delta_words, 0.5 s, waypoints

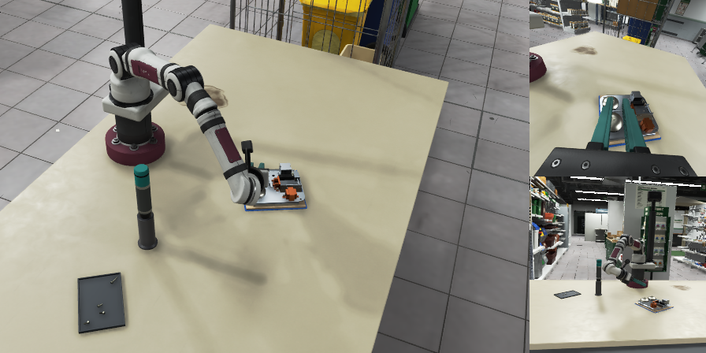R 43 937 1158, 11 44 89, 99 -9 -8, 16. Camera 1820, 4 64 77, 100 -7 0

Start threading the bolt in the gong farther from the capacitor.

R away 12 tipnear 31 ccw 13 tipright 3
